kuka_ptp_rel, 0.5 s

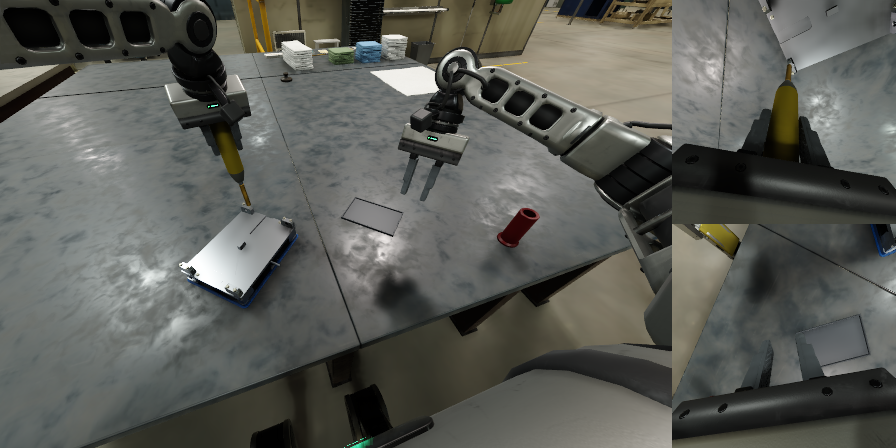R joints 70 58 -60 90 -80 106 -98, 425 -298 154, -23 27 -94, 76 65 0, 30. L joints 111 7 -112 61 102 -75 62, 598 47 226, 31 5 -95, -18 98 -1, 34. Torso joints 347. Base. Head -18 47. Camera 115 -25 460, 65 -21 -73, -31 -95 0

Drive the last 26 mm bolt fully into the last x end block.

L: GRIP(0.0)
